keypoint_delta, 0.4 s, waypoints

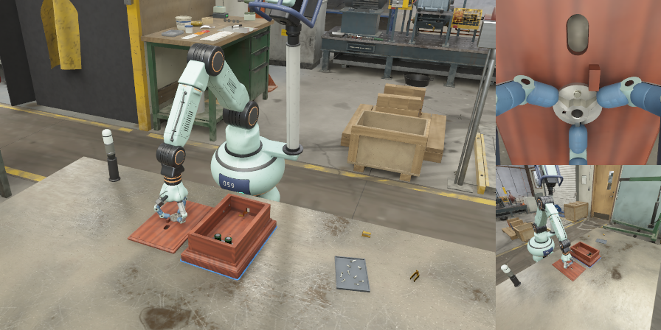R -244 893 1332, 1 100 0, -60 0 80, 39, tips 0 -28 132, 23 13 131, -24 14 131. Base. Camera 907, 1 45 89, 100 -2 0

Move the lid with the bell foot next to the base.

R500502500491499511509499488t500512494i485491490m516491490 B500500500
